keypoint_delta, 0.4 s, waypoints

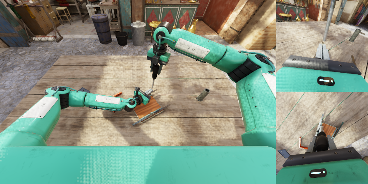R 106 382 455, -1 100 -2, 87 0 -50, 37. L 95 561 446, 70 18 69, 71 0 -71, 2. Base. Head 0 52. Camera 650, 0 79 61, 100 0 0

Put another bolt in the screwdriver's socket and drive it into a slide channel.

R500499500508500495492500505 L502493499497499504503499498 B500500500 E500500
